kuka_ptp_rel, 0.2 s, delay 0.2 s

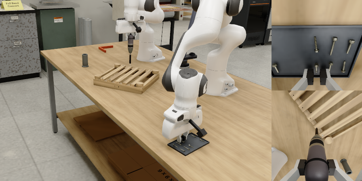R joints 29 -25 12 158 8 46 -55, 340 -120 242, 0 1 -100, 100 0 0, 35. L joints -36 40 2 110 -2 30 -113, 573 702 21, -1 0 -100, 99 15 -1, 10. Camera 1286 1488 658, -49 -79 -38, -86 52 3

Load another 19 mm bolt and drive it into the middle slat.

R: PTP_REL {A1 -0.40, A2 0.10, A3 0.47, A4 0.07, A5 0.24, A6 -0.19, A7 2.09}
R: GRIP(0.0)
L: PTP_REL {A1 0.01, A2 0.14, A3 0.00, A4 -0.04, A5 -0.01, A6 -0.09, A7 0.01}
L: GRIP(20.4)
